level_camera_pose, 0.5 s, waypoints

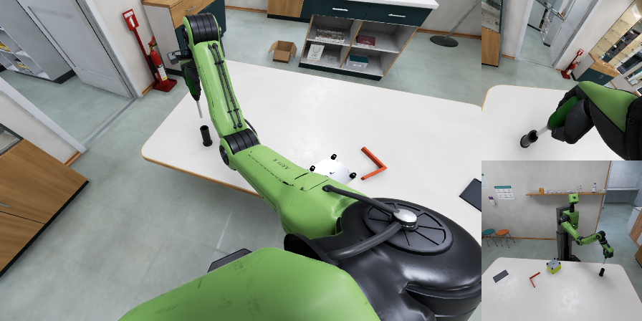R -160 364 550, 1 100 0, -55 0 84, 28, tips 16 22 124, 24 66 125, 7 64 125, -10 43 56. Base. Head -22 56. Camera 1435, 0 83 56, 100 0 0
R460591387501600500445500584028t500500500i500500500m500500500r500500500 B500500500 E500500

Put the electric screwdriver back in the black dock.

R458606390501600500445500584013t503533489i497480493m499487494r500499500 E500499
